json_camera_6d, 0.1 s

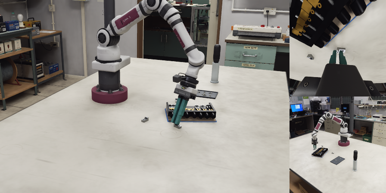R 119 92 1278, -32 95 5, 65 26 -72, 9. Camera 532, 1 -94 -33
{"arm": {"position": [0.119, 0.092, 1.278], "rotation": [0.693, 0.198, 0.693, 0.646, 0.255, -0.719], "gripper": 0.009}}

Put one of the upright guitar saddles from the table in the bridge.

{"arm": {"position": [0.119, 0.092, 1.278], "rotation": [0.694, 0.198, 0.692, 0.646, 0.255, -0.720], "gripper": 0.000}}
